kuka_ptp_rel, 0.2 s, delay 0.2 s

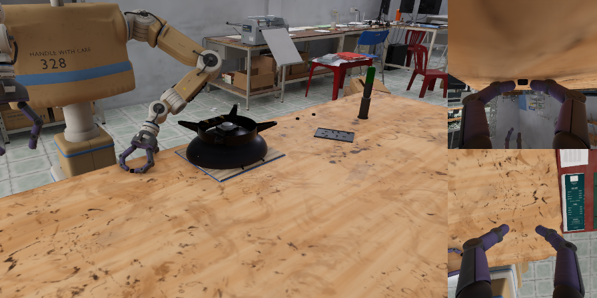R joints 129 26 -122 110 -66 6 -90, 458 -240 220, 33 -6 -94, -18 -98 0, 46, tips 0 -31 146, 0 31 147. L joints 59 39 -112 113 5 -28 -29, 348 48 2, 39 -68 -62, 86 50 -1, 22, tips 0 20 129, 0 -18 130. Torso joints 461. Base. Camera 1293 -273 542, -73 54 -43, 60 80 0

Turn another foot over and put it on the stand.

R: GRIP(45.9)
L: PTP_REL {A1 1.40, A2 0.27, A3 0.45, A4 1.68, A5 -2.14, A6 -1.42, A7 1.73}
L: GRIP(25.9)
